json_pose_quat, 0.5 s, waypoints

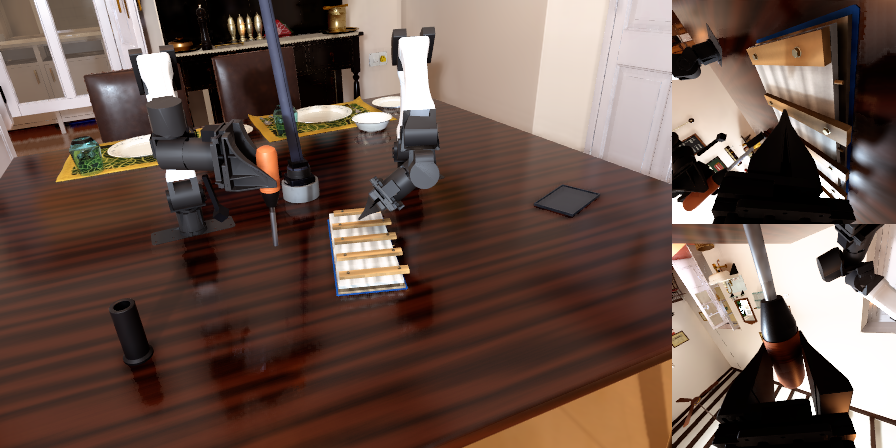R 395 -156 224, 47 88 -5, -88 48 6, 37. L 272 64 40, -21 -77 -61, 61 38 -69, 0. Camera 1188 -324 542, -84 29 -46, 36 93 -7
{"right": {"position": [0.395, -0.156, 0.224], "rotation": [0.581, -0.354, 0.632, 0.369], "gripper": 0.037}, "left": {"position": [0.272, 0.064, 0.040], "rotation": [0.055, 0.341, 0.829, -0.440], "gripper": 0.000}}

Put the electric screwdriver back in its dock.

{"right": {"position": [0.476, -0.323, 0.260], "rotation": [0.661, -0.208, 0.685, 0.225], "gripper": 0.027}, "left": {"rotation": [0.055, 0.342, 0.829, -0.439]}}
